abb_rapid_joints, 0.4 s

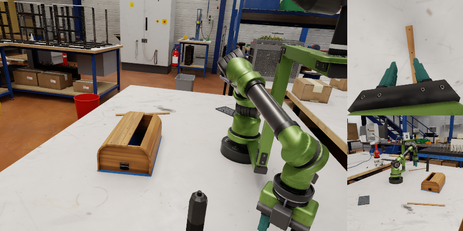R joints -61 51 51 80 -64 81 34, -13 502 80, 0 -1 -100, -87 50 -1, 44. Camera 163 890 493, 14 -92 -37, -98 -18 7
MoveAbsJ [-61.2,51.4,51.0,80.2,-64.1,80.6,33.9], vmax, fine, tool0;
g_MoveTo 44.4;

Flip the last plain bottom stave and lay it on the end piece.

MoveAbsJ [-62.0,59.8,56.6,79.0,-73.8,80.5,42.8], vmax, fine, tool0;
